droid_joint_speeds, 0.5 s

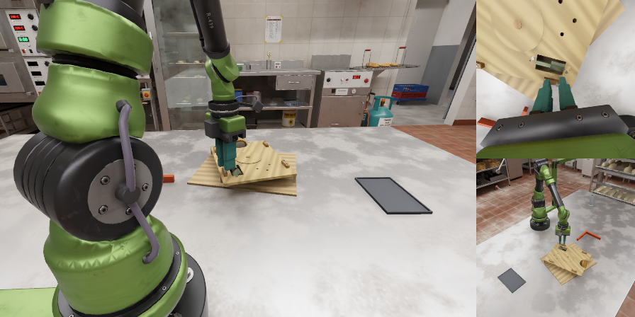R joints 34 17 17 123 -21 47 -150, 322 -106 70, 0 0 -100, -80 -60 0, 17. Camera -174 -122 314, 90 -2 -43, -3 -100 -1

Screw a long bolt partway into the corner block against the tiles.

[0.01, -0.03, 0.01, 0.00, 0.00, 0.04, -0.03, 0.85]
